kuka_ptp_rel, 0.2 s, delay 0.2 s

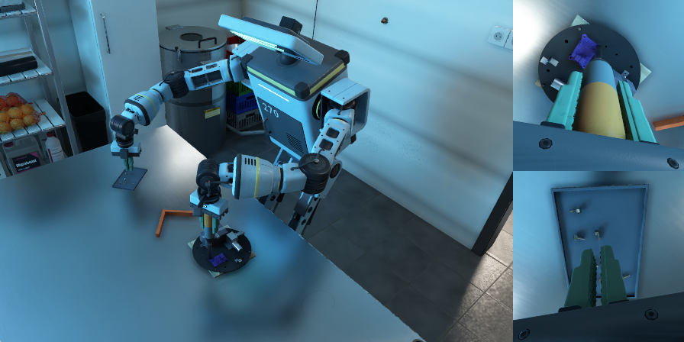R joints 92 39 -83 57 80 -77 -32, 605 -370 49, 0 0 -100, -77 63 0, 7. L joints 102 32 -80 71 80 -92 -121, 606 237 180, 1 0 -100, 35 -94 0, 34. Torso joints 448. Base. Camera 1127 1029 1113, -53 -60 -60, -77 64 5

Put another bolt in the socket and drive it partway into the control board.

R: GRIP(8.4)
L: PTP_REL {A1 -0.04, A2 -0.03, A3 -0.01, A4 -0.09, A5 -0.04, A6 0.06, A7 -0.05}
L: GRIP(0.0)
